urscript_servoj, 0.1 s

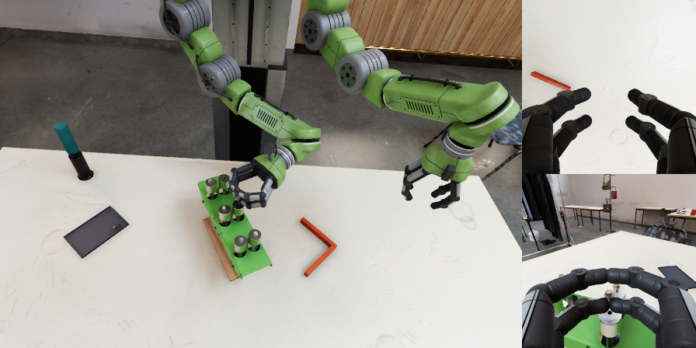R joints -56 11 18 55 59 123 -35, 507 -3 974, 69 -70 -19, -71 -70 1, 0, tips 18 -6 129, 18 4 129, -18 8 129, -18 -8 129. L joints 30 6 59 48 62 -150 -79, 499 442 1019, 0 0 -100, 35 94 0, 42, tips 18 29 147, 18 -29 147, -18 -29 146, -18 29 147. Torso joints 800. Base. Camera 970 25 1591, -66 4 -75, -2 100 7
servoj([-0.9696, 0.1940, 0.3108, 0.9613, 1.0368, 2.1547, -0.6115]) # right
rq_move(255) # right
set_thumb([0.018, -0.006, 0.129]) # right
set_index([0.018, 0.004, 0.129]) # right
set_middle([-0.018, 0.008, 0.129]) # right
set_ring([-0.018, -0.008, 0.129]) # right
servoj([0.5273, 0.1127, 1.0330, 0.8390, 1.0742, -2.6115, -1.3811]) # left
rq_move(170) # left
set_thumb([0.018, 0.029, 0.147]) # left
set_index([0.018, -0.029, 0.147]) # left
set_middle([-0.018, -0.029, 0.146]) # left
set_ring([-0.018, 0.029, 0.147]) # left
set_torso([0.800])
set_base([0.000, 0.000, 0.0000])

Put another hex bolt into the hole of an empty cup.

servoj([-0.9693, 0.1919, 0.3106, 0.9644, 1.0464, 2.1483, -0.6067]) # right
set_thumb([0.018, 0.001, 0.124]) # right
set_index([0.018, -0.007, 0.122]) # right
set_middle([-0.018, -0.004, 0.122]) # right
set_ring([-0.018, 0.004, 0.123]) # right
servoj([0.5279, 0.1130, 1.0322, 0.8393, 1.0741, -2.6108, -1.3821]) # left
rq_move(171) # left
set_thumb([0.018, 0.028, 0.147]) # left
set_ring([-0.018, 0.030, 0.147]) # left
